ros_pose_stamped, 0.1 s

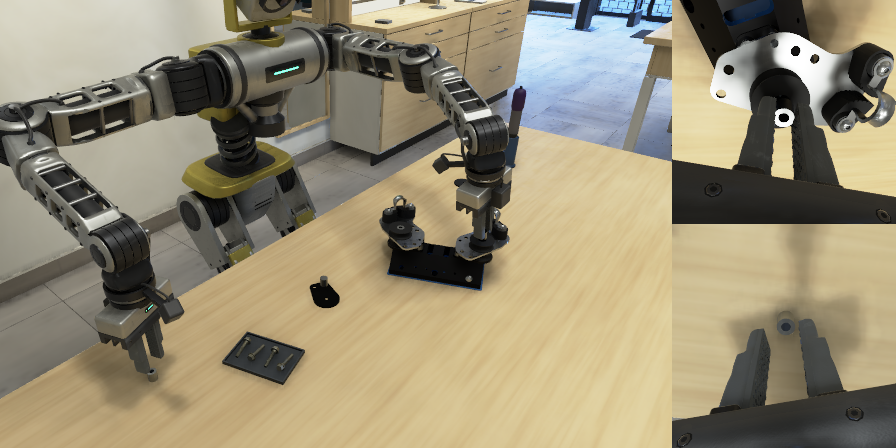R 318 -532 46, 0 0 -100, 33 -94 0, 24. L 582 50 111, 2 21 -98, 10 97 21, 14. Base. Camera 919 -796 638, -55 66 -51, 77 64 0
right_pose: {position: {x: 0.3181, y: -0.5317, z: 0.0458}, orientation: {x: -0.985, y: -0.170, z: -0.002, w: 0.002}}
right_gripper: {position: 0.0239}
left_pose: {position: {x: 0.5824, y: 0.0501, z: 0.1107}, orientation: {x: 0.052, y: 0.993, z: 0.104, w: 0.005}}
left_gripper: {position: 0.0141}
base: {forward: 0.0000, left: 0.0000, turn_left: 0.000}

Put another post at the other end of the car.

right_pose: {position: {x: 0.3182, y: -0.5319, z: 0.0459}, orientation: {x: -0.985, y: -0.170, z: -0.002, w: 0.002}}
left_pose: {position: {x: 0.5820, y: 0.0501, z: 0.1074}, orientation: {x: 0.052, y: 0.993, z: 0.104, w: 0.005}}
left_gripper: {position: 0.0000}
